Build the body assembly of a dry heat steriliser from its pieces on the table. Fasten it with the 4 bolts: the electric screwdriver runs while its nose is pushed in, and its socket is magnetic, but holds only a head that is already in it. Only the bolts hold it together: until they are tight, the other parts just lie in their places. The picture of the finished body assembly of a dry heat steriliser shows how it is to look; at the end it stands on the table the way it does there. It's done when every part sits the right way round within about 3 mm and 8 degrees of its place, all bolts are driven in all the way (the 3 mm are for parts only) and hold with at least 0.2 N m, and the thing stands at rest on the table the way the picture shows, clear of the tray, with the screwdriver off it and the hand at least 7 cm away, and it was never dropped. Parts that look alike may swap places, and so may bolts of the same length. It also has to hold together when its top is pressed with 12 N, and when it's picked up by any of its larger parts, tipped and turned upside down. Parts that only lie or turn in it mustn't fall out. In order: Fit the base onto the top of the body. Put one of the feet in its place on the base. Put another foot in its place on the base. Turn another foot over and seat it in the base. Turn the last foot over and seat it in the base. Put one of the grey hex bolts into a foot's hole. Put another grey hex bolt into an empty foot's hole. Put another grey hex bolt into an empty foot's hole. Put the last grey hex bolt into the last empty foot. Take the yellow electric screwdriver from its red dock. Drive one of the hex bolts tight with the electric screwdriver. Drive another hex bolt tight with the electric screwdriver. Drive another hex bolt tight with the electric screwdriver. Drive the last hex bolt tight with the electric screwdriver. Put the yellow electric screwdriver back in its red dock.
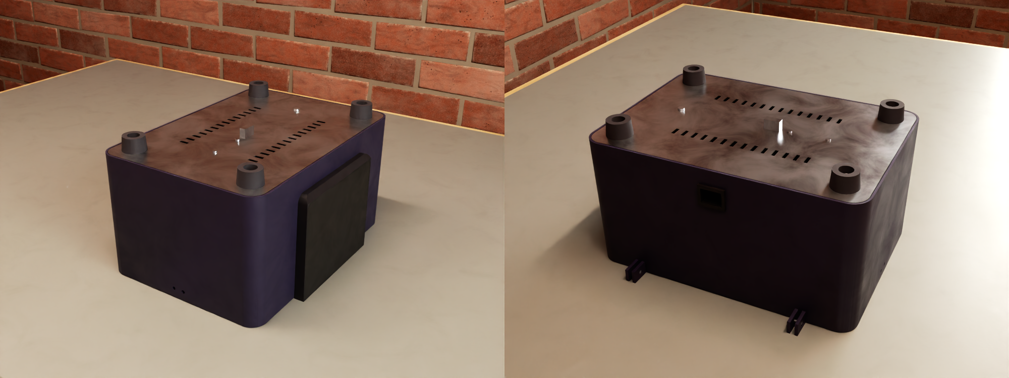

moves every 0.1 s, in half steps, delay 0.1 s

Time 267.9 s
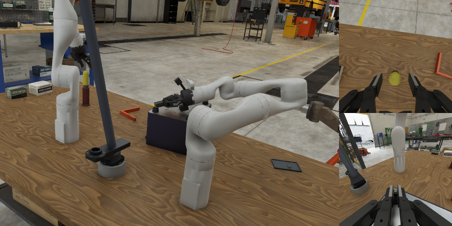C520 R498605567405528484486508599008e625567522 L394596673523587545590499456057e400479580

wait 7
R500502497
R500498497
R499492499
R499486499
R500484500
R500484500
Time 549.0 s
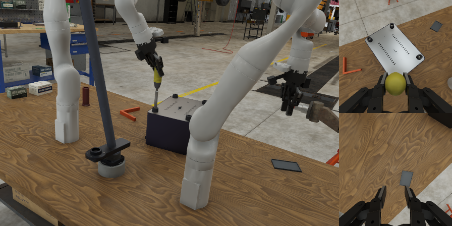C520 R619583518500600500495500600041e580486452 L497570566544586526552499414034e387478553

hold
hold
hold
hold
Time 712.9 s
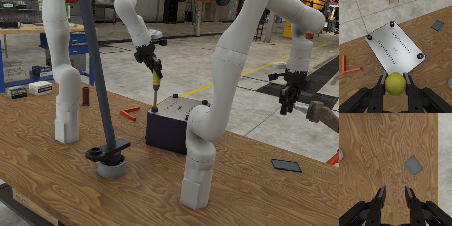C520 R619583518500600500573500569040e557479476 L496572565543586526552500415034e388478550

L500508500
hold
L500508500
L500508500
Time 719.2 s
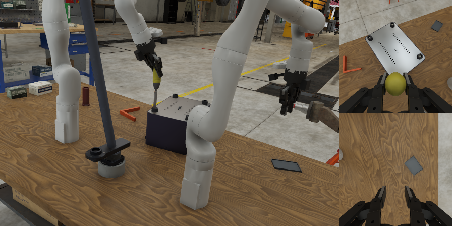C520 R619583518500600500573500569040e557479476 L496570566543586526553499415034e386478549

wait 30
L500494500
L500486500
L499474501
L495464503
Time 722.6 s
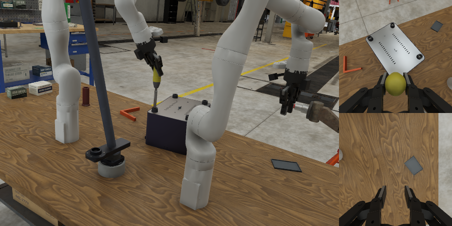C520 R619583518500600500573500569040e557479476 L496568566543587526552499415034e385478549

L489458509497496500500
L483462517493490502500
L473474530490480505500
L463490542488474505500
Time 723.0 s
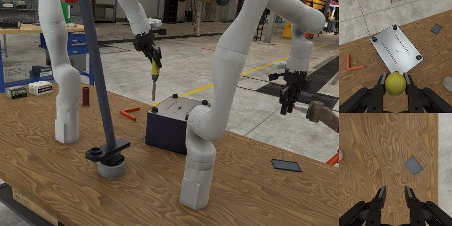C520 R619584518500600500573500569040e557479476 L493561569540588525558496419034e382479546

L453502550486470504500
L447508554485466505500
L442510556486464507500
L440512559486464507500
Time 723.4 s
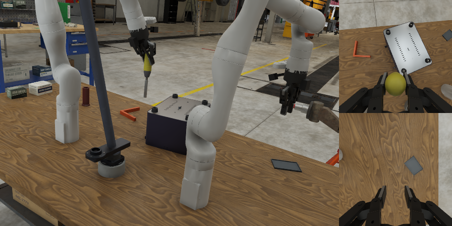C520 R619584518500600500573500569040e557479476 L482562580531592524576491436034e381480543

L443512559486464507500
L444512560488464508500
L445512559489464506500
L443510559492462506500
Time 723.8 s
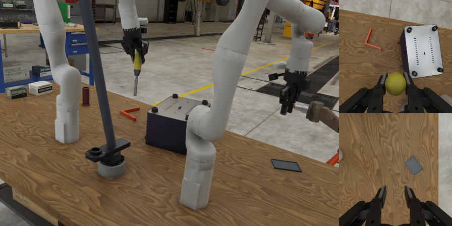C520 R619584518500600500573500569040e557479476 L470565593521595522590489459034e383480541

L443510559491462508500
L444510557492462509500
L444510557493462507500
L444510557495462509500
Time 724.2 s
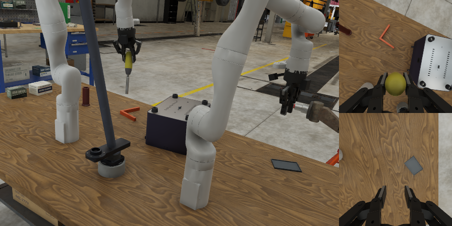C520 R619583518500600500573500569040e557479476 L458567605510597520599492486034e387479542

L444510557496464507500
L444510557496464507500
L445510556496462507500
L447510554498462509500
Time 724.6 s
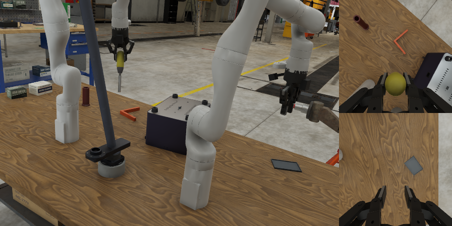C520 R619583518500600500573500569040e557479476 L447570618500598518599497513034e393478547

L448508556499462510500
L447508557501462508500
L444510557501462508500
L443512559502462510500
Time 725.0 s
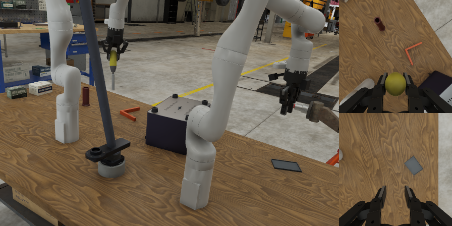C520 R619583518500600500573500569040e557479476 L435572630489598517592503540034e398477555

L443510559504462511500
L444510557505464510500
L444508557506464508500
L444506557508464509500
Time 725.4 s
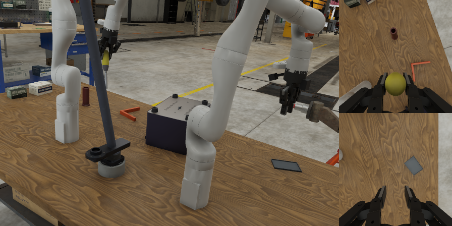C520 R619583518500600500573500569040e557479476 L423574642478596515577507563034e402477564

L443506559506462511500
L443508559508464509500
L443512559509464511500
L444510557511464512500
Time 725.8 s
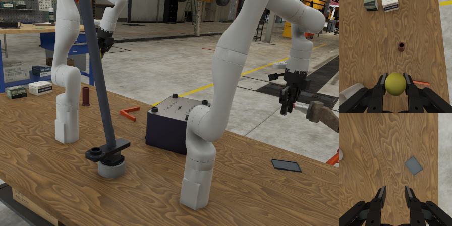C520 R619583518500600500573500569040e557479476 L411576654468594513557508582034e407478575

L447508557511464512500
L445508556512466511500
L448510556513468509500
L451514550512470511500
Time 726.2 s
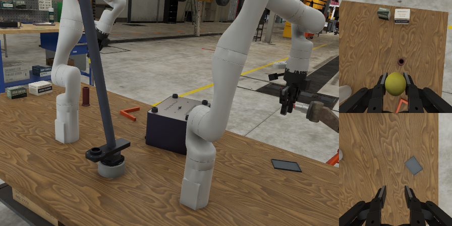C520 R619583518500600500573500569040e557479476 L400579666458590511533504594034e411480587

L461516538510476509500
L470518527507482507500
L483514517504490504500
L492512509503496503500
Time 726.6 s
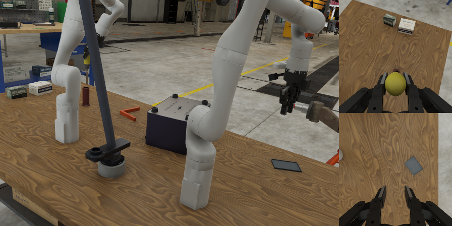C520 R619583518500600500573500569040e557479476 L393582673452587509520500598034e413483595

L497506503
L500504500500500500500
hold
hold
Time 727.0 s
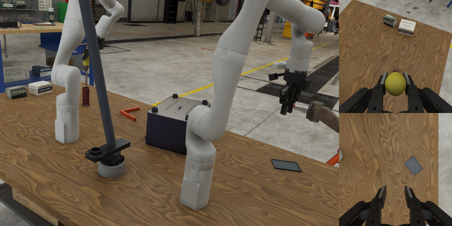C520 R619583518500600500573500569040e557479476 L393583673451587510519500598034e414483595

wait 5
L500502500
L500508500
L499522499
L499538499
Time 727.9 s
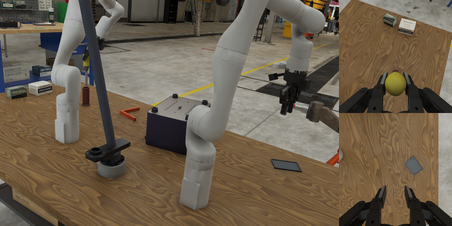C520 R619583518500600500573500569040e557479476 L393586673452587510519500598034e414484596

L499552499
L500558500
L500564500
L501566499
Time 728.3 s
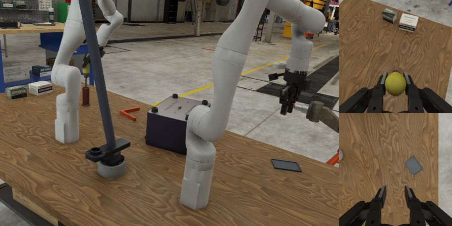C520 R619583518500600500573500569040e557479476 L392598673451587510519500598034e416486601

L501560499
L500550500
L499536501
L499524499
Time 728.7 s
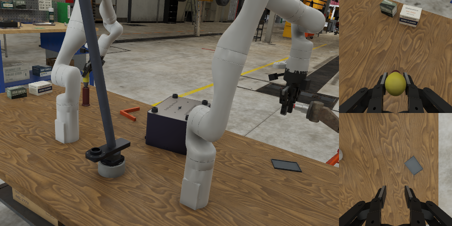C520 R619583518500600500573500569040e557479476 L392609673451587510519500598034e419489607

L500512500
L499508501500500500522
L499504501
hold
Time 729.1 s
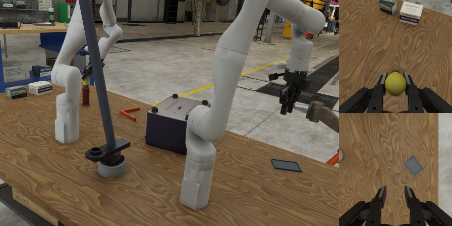C520 R619583518500600500573500569040e557479476 L392612673451587510519500598048e419490608

L501500499
hold
hold
hold
hold
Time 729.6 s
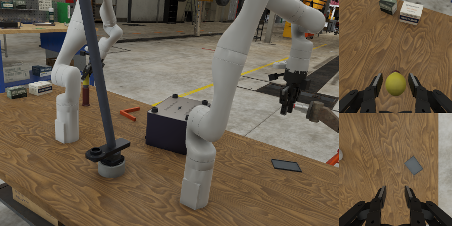C520 R619583518500600500573500569040e557479476 L392612673451587510519500598056e419490608

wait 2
L500498500
L500494500
L500486500
L500474500
L501462501
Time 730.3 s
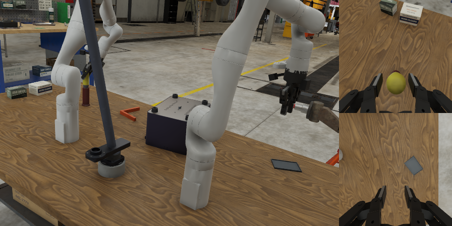C520 R619583518500600500573500569040e557479476 L392609673451587510519500598056e419489606

L506448500
L513438498
L524432494
L529436491
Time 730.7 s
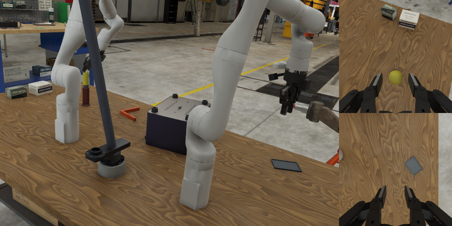C520 R619583518500600500573500569040e557479476 L395596673452587510519499598056e417486600

L532446494
L530460497e496496489
L525476498
L514486499
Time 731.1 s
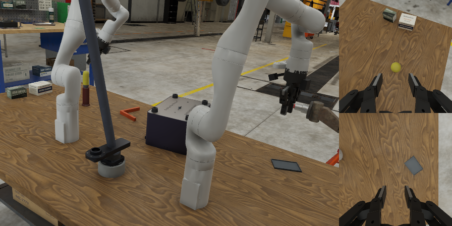C520 R619583518500600500573500569040e557479476 L401587671452587510519499598056e416484596

L506494500
hold
hold
hold
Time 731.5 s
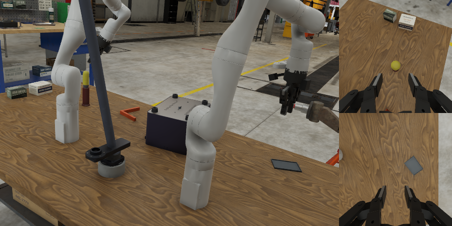C520 R619583518500600500573500569040e557479476 L402586671451587510519500598056e417484596

hold
hold
hold
hold
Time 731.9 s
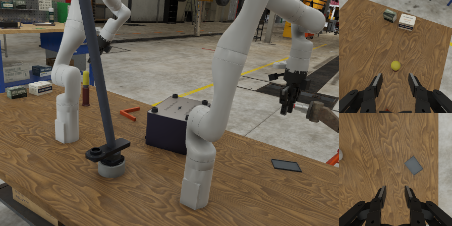C520 R619583518500600500573500569040e557479476 L401586671451587510519500598056e417484596

hold
hold
hold
hold
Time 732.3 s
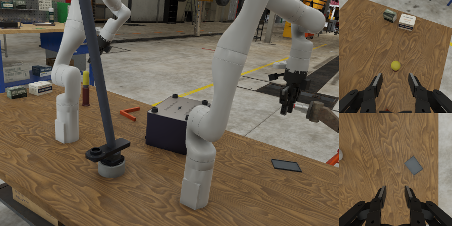C520 R619583518500600500573500569040e557479476 L401586671451587510519500598056e417484596

done
